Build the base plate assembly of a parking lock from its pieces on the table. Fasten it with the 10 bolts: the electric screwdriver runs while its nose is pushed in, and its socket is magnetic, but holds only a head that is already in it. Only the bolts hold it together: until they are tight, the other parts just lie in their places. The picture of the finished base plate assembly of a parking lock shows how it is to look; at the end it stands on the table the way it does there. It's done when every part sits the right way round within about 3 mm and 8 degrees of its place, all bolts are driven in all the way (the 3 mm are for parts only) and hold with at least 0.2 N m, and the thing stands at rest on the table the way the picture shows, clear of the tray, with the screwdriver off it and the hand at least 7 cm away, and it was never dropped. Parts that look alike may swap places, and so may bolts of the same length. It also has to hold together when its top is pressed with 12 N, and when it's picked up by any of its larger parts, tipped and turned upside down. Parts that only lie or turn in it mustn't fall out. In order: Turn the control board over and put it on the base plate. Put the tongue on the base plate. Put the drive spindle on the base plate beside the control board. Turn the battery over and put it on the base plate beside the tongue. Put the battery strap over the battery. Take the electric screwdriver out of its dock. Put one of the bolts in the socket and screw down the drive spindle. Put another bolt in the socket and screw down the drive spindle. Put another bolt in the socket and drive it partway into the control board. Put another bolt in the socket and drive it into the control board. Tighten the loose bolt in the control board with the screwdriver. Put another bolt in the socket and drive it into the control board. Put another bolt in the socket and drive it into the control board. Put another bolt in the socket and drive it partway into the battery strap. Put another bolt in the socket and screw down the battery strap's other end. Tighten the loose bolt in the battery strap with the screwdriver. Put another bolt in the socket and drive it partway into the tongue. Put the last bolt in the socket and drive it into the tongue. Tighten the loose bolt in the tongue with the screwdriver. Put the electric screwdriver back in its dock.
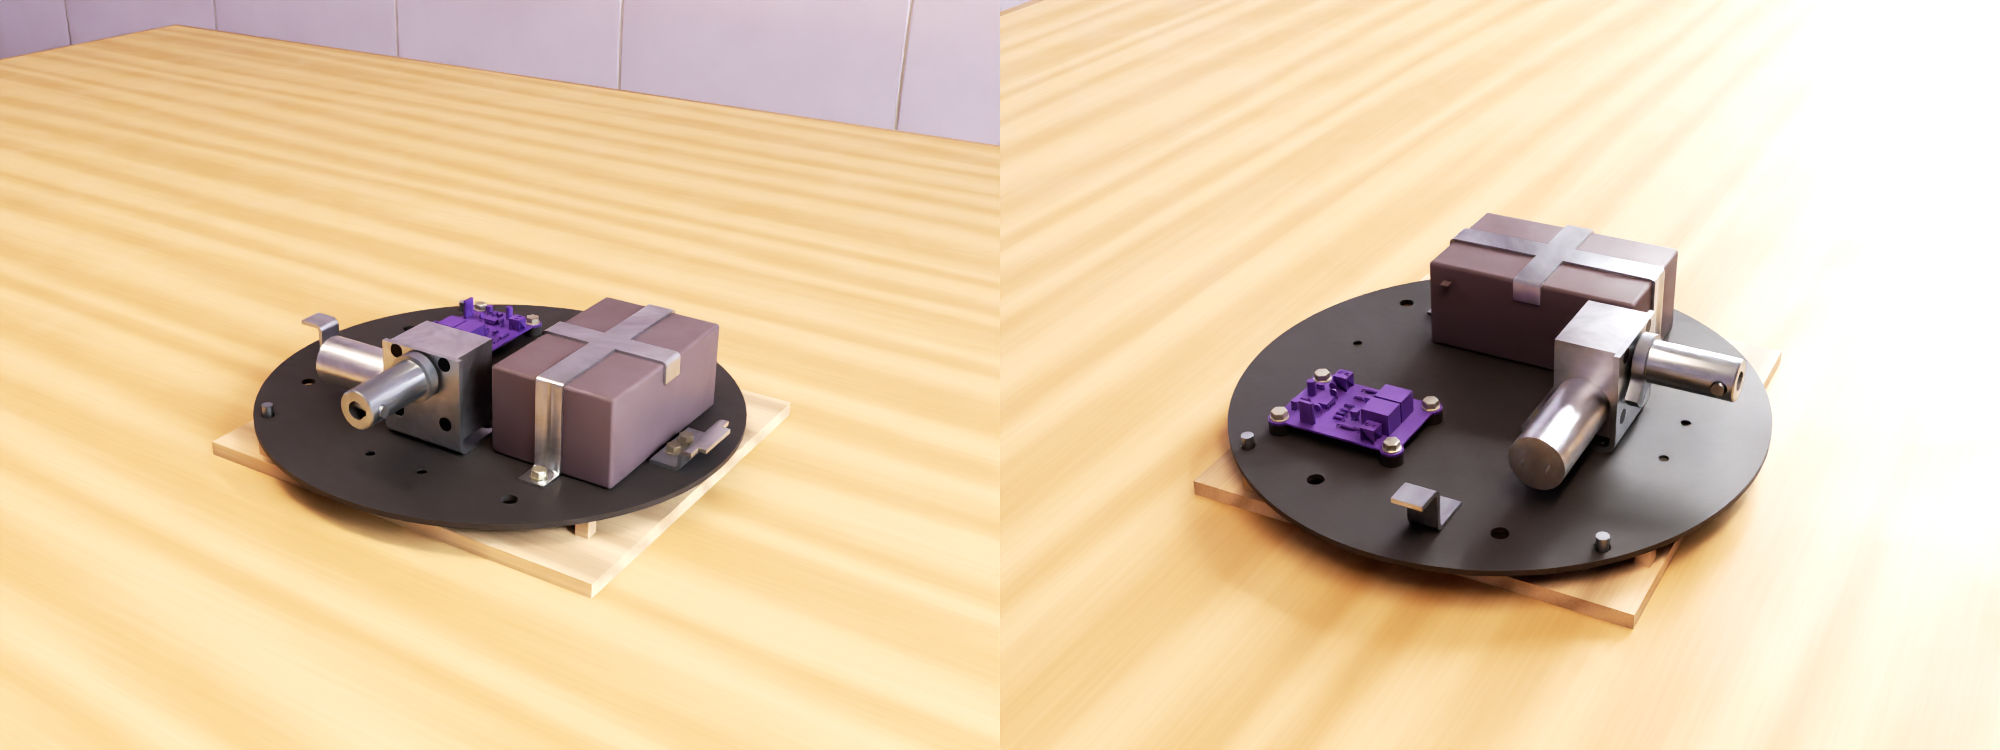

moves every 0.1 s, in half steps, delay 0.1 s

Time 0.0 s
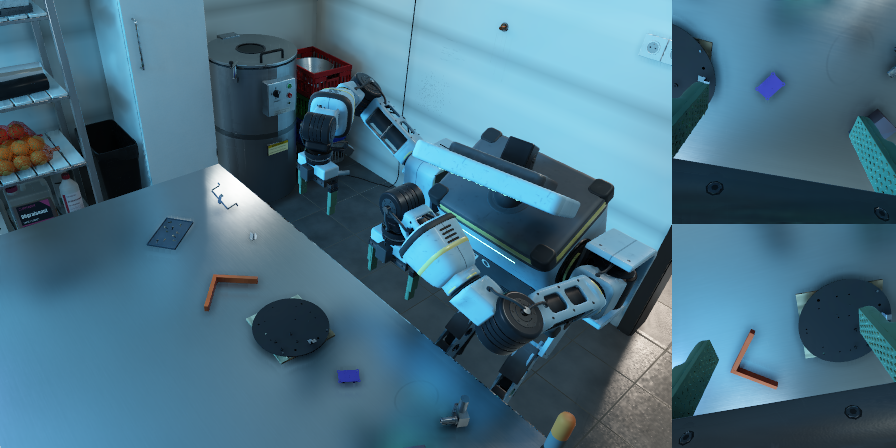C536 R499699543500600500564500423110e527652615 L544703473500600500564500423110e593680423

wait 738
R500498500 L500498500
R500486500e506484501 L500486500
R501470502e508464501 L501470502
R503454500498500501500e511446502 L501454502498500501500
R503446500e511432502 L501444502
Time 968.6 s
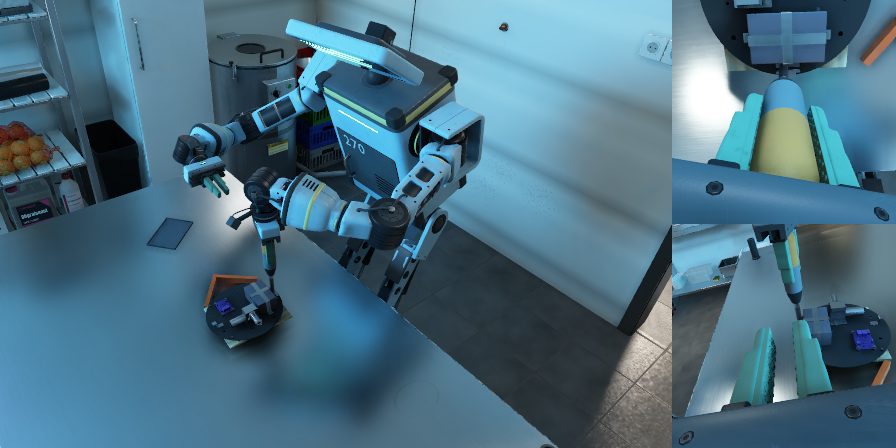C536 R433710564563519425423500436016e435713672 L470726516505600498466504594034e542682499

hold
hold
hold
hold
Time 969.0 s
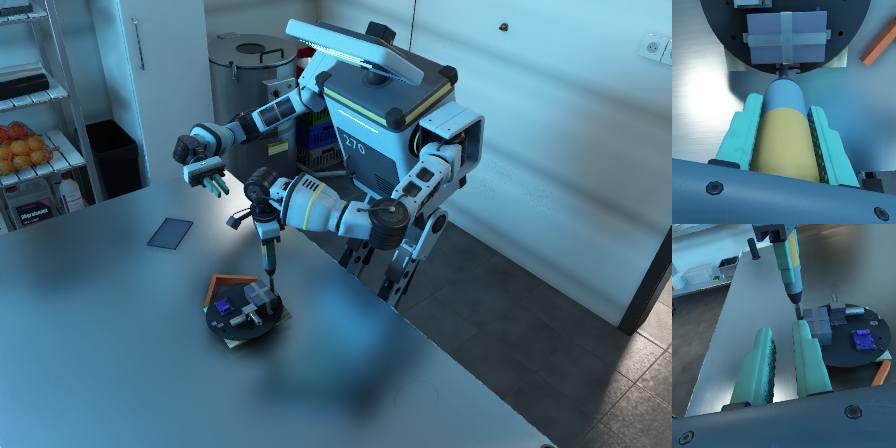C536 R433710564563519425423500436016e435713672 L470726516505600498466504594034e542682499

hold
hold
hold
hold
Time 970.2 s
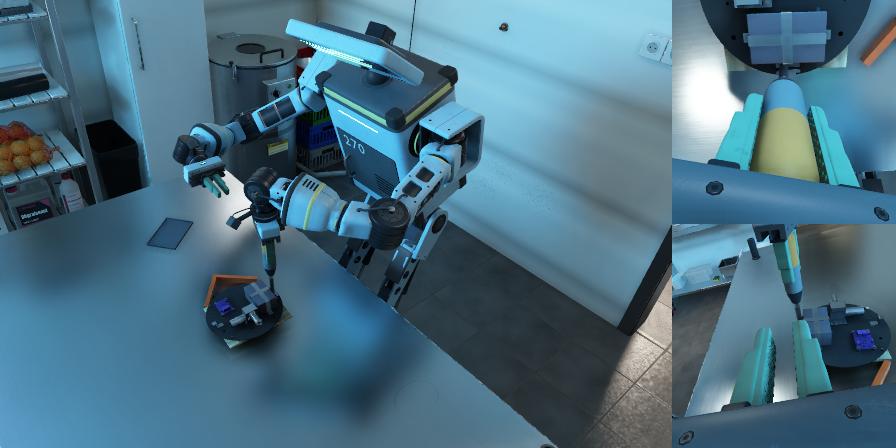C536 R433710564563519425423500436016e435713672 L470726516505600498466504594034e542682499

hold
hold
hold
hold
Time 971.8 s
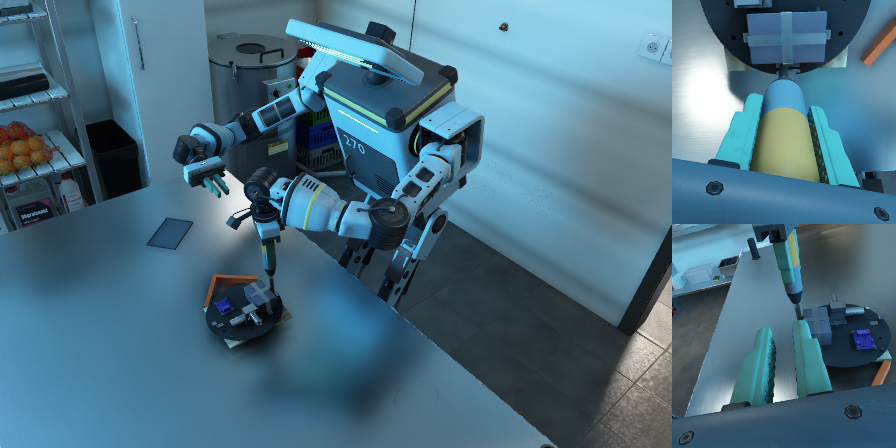C536 R433710564563519425423500436016e435713672 L470726516505600498466504594034e542682499

hold
hold
hold
hold
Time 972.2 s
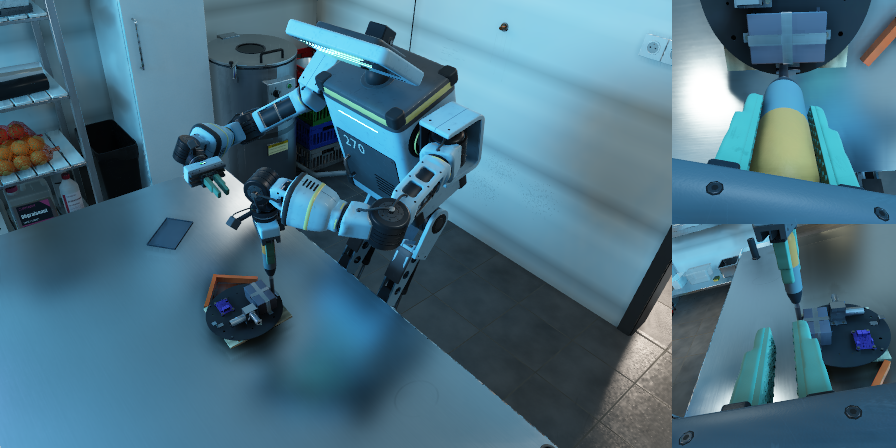C536 R433710564563519425423500436016e435713672 L470726516505600498466504594034e542682499

hold
hold
hold
hold
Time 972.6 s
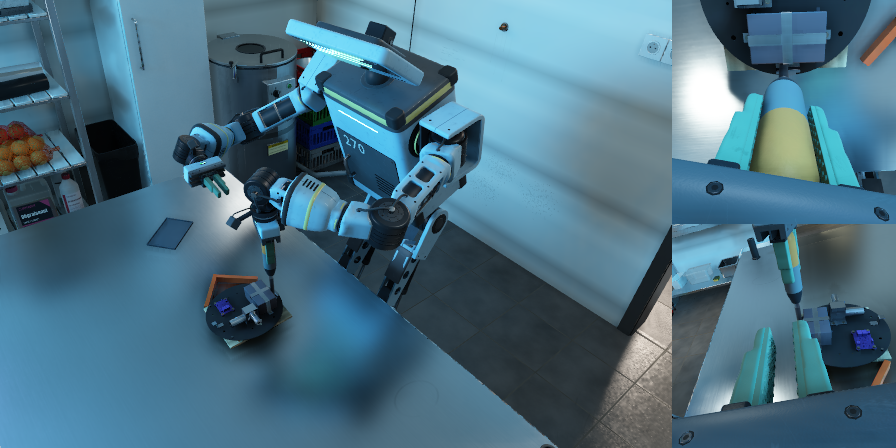C536 R433710564563519425423500436016e435713672 L470726516505600498466504594034e542682499

hold
hold
hold
hold
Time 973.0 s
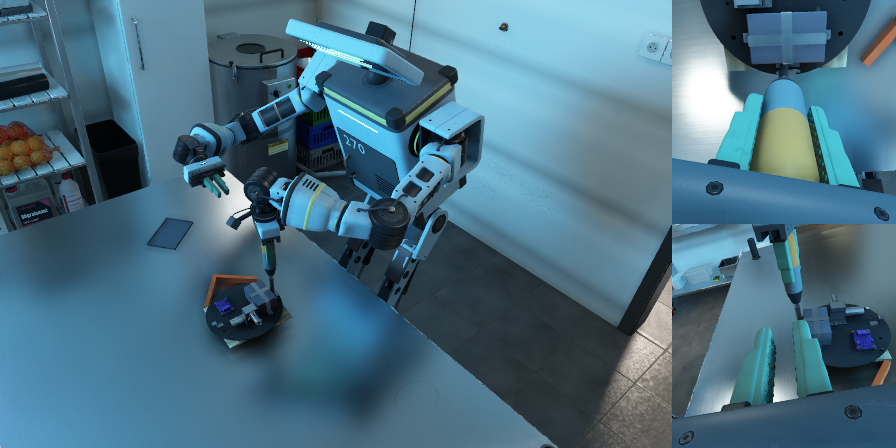C536 R433710564563519425423500436016e435713672 L470726516505600498466504594034e542682499

hold
hold
hold
hold
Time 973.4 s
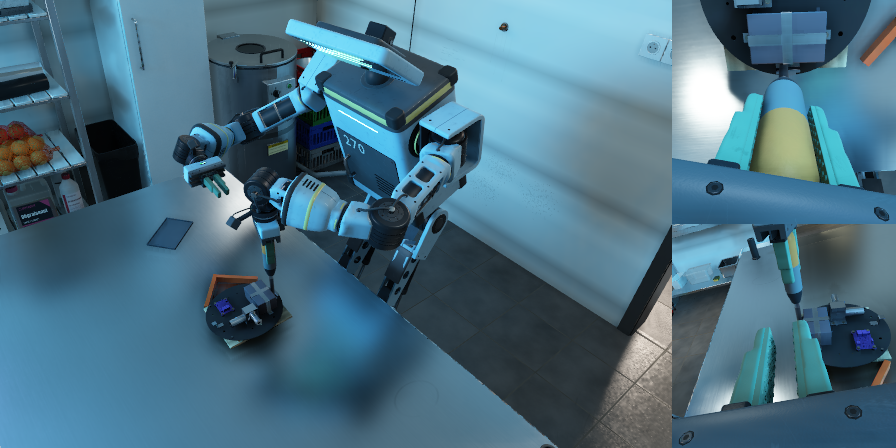C536 R433710564563519425423500436016e435713672 L470726516505600498466504594034e542682499

hold
hold
hold
hold
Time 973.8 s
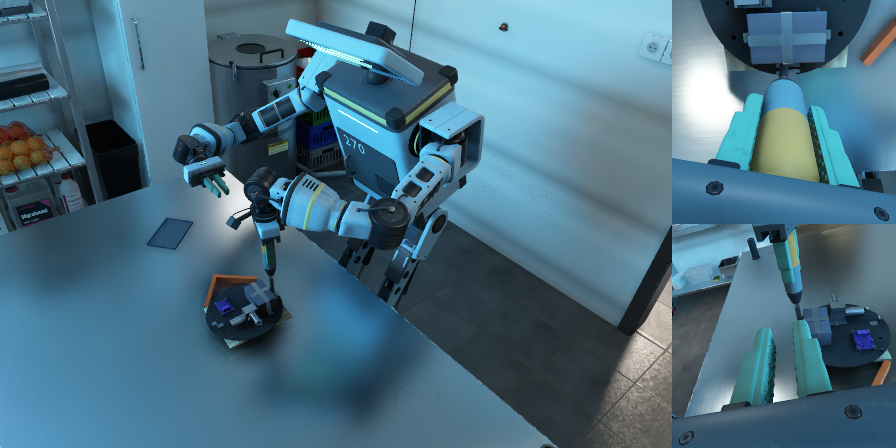C536 R433710564563519425423500436016e435713672 L470726516505600498466504594034e542682499

hold
hold
hold
hold
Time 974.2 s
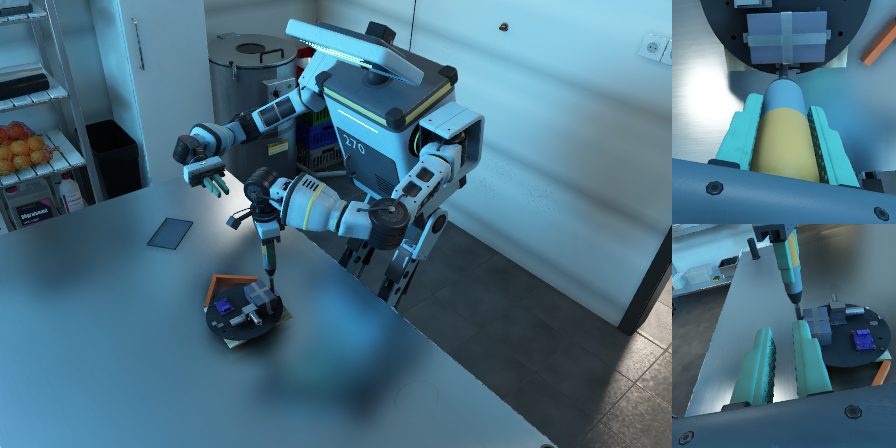C536 R433710564563519425423500436016e435713672 L470726516505600498466504594034e542682499

hold
hold
hold
hold
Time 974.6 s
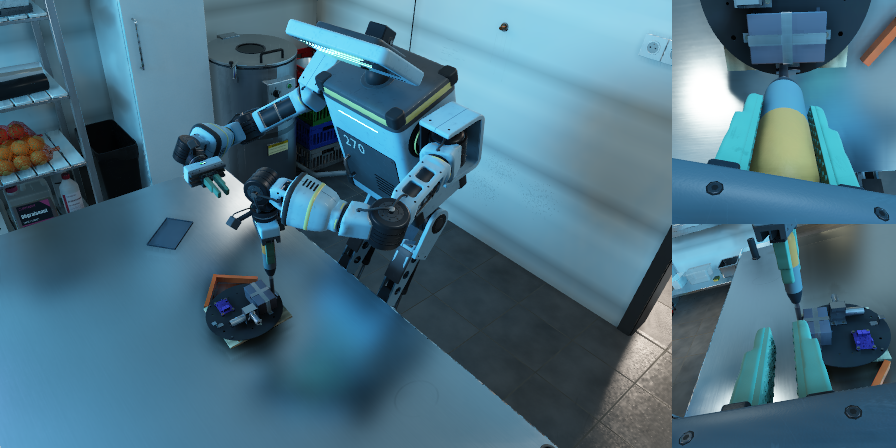C536 R433710564563519425423500436016e435713672 L470726516505600498466504594034e542682499

hold
hold
hold
hold
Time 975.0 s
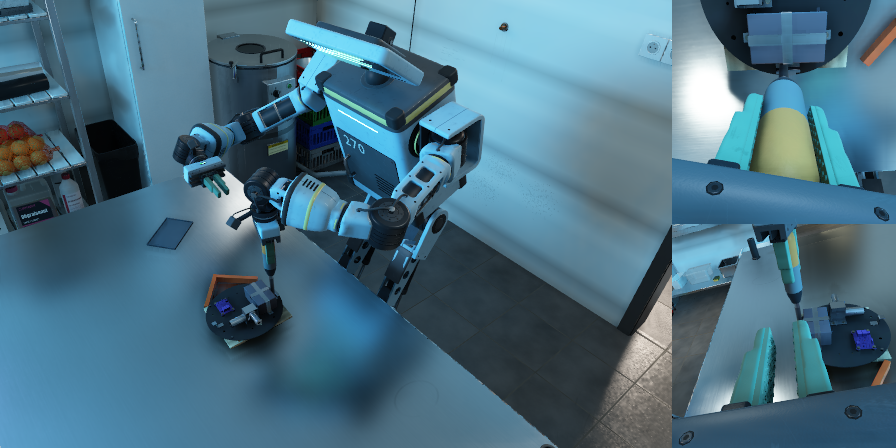C536 R433710564563519425423500436016e435713672 L470726516505600498466504594034e542682499

hold
hold
hold
hold
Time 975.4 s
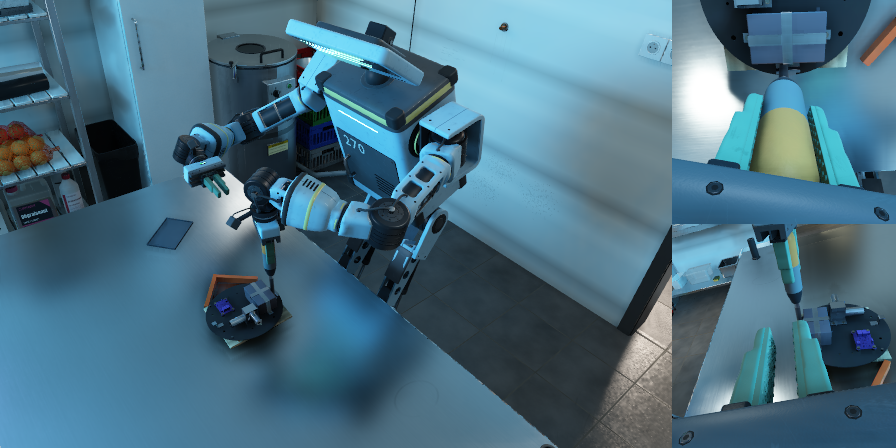C536 R433710564563519425423500436016e435713672 L470726516505600498466504594034e542682499

hold
hold
hold
hold
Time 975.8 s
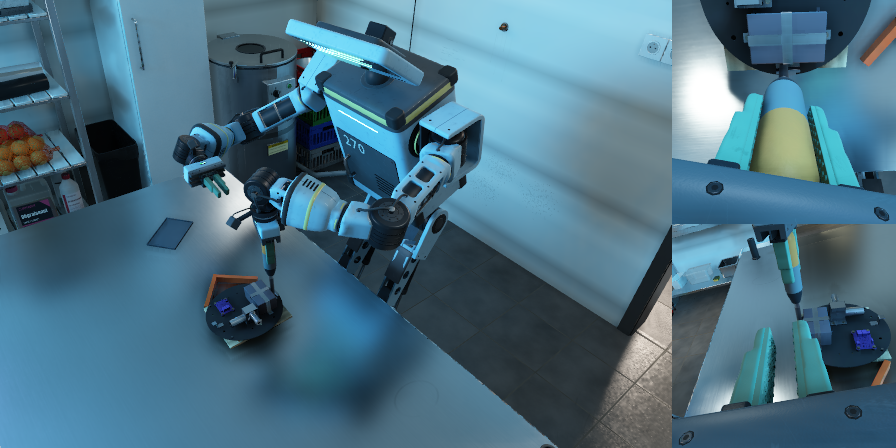C536 R433710564563519425423500436016e435713672 L470726516505600498466504594034e542682499

hold
hold
hold
hold
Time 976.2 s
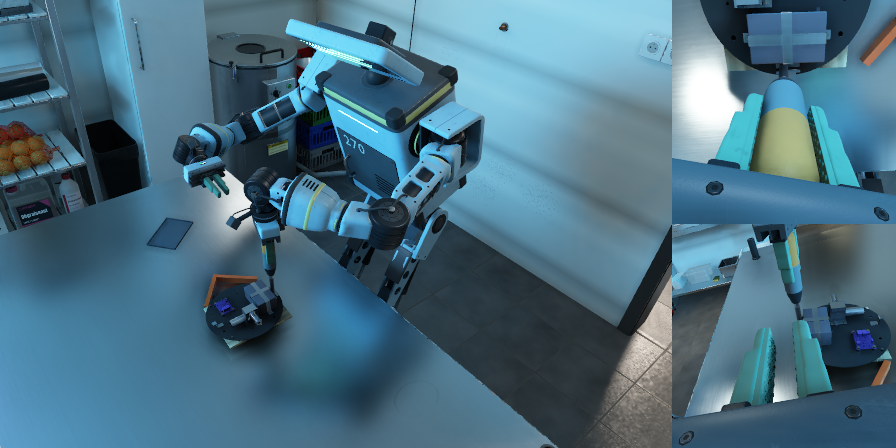C536 R433710564563519425423500436016e435713672 L470726516505600498466504594034e542682499

hold
hold
hold
hold
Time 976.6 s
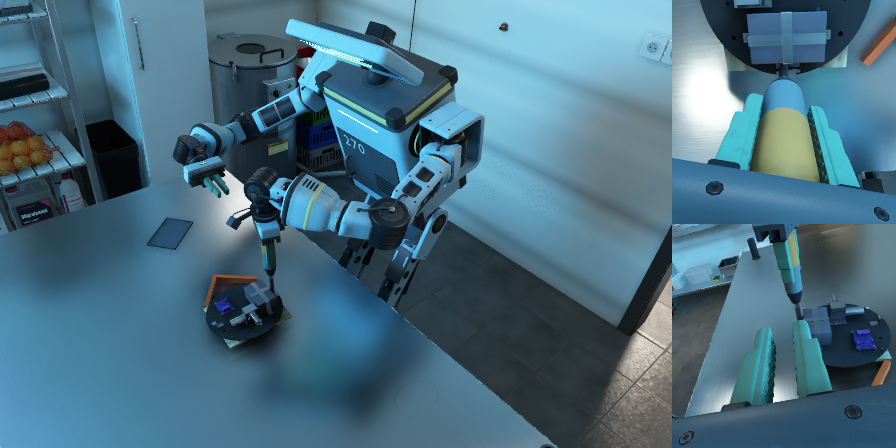C536 R433710564563519425423500436016e435713672 L470726516505600498466504594034e542682499

hold
hold
hold
hold
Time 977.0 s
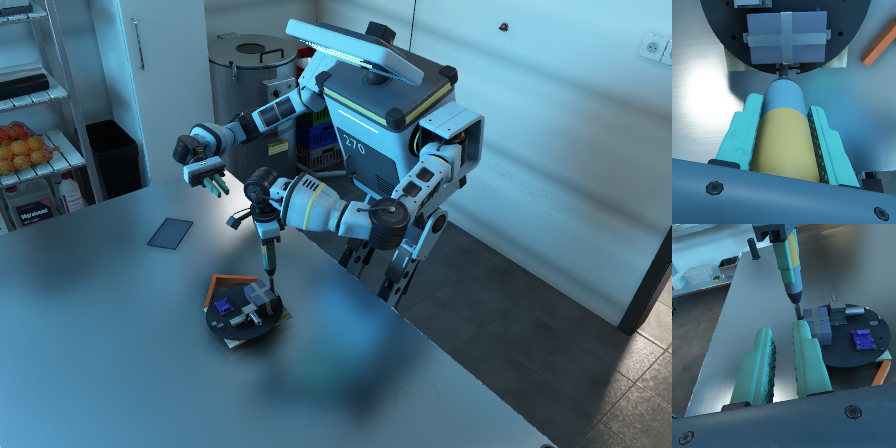C536 R433710564563519425423500436016e435713672 L470726516505600498466504594034e542682499

hold
hold
hold
hold
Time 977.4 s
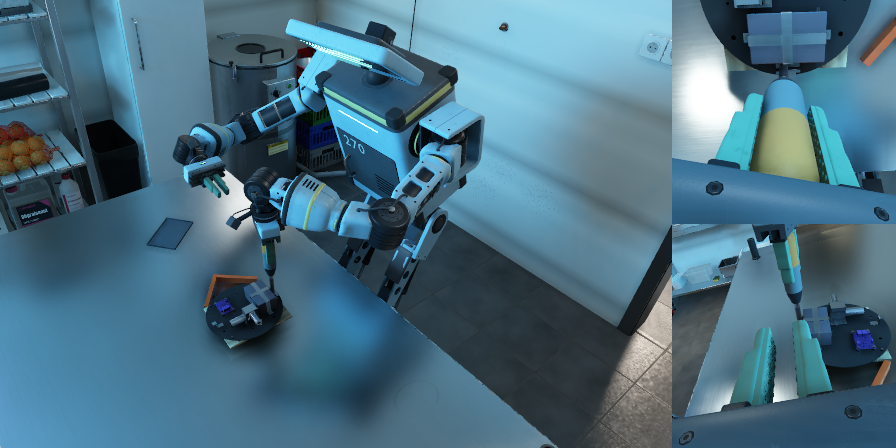C536 R433710564563519425423500436016e435713672 L470726516505600498466504594034e542682499

hold
hold
hold
hold
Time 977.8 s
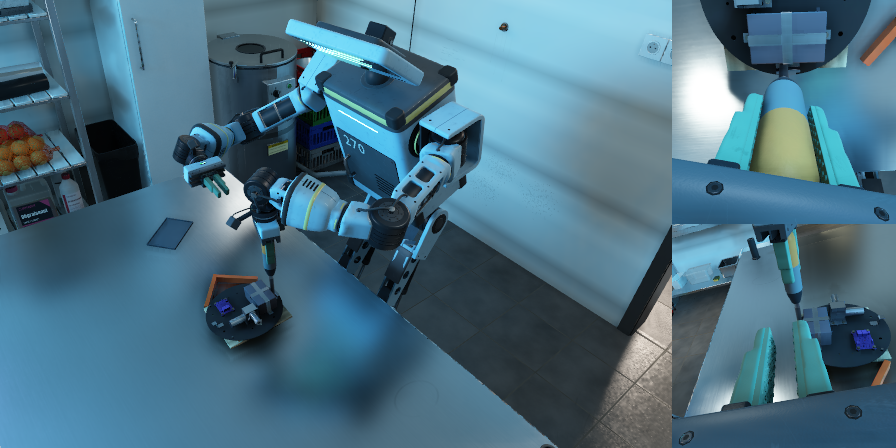C536 R433710564563519425423500436016e435713672 L470726516505600498466504594034e542682499

hold
hold
hold
hold
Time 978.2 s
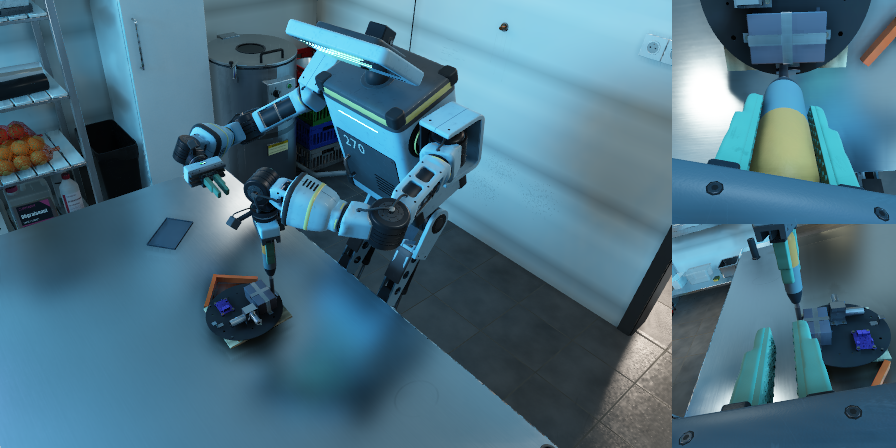C536 R433710564563519425423500436016e435713672 L470726516505600498466504594034e542682499

hold
hold
hold
hold
